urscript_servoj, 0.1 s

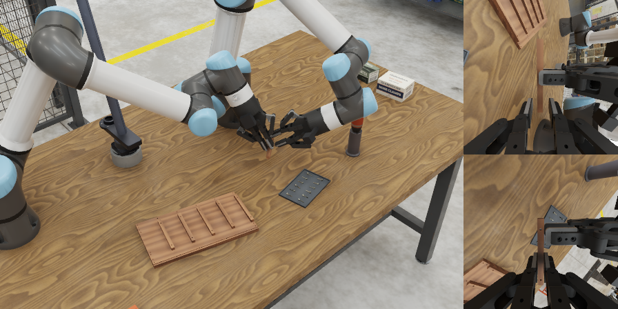R joints 60 33 89 148 107 103, 388 263 152, 47 21 -86, 62 62 49, 8. L joints -22 13 114 68 70 92, 389 320 142, -61 -62 -48, -45 -22 86, 26. Camera 1312 -627 1140, -60 49 -63, 65 76 -2
servoj([1.0403, 0.5719, 1.5515, 2.5782, 1.8674, 1.8033]) # right
rq_move(230) # right
servoj([-0.3896, 0.2253, 1.9865, 1.1837, 1.2154, 1.6067]) # left
rq_move(177) # left

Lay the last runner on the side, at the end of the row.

rq_move(255) # right
servoj([-0.3908, 0.2691, 1.9007, 1.1270, 1.2419, 1.5426]) # left
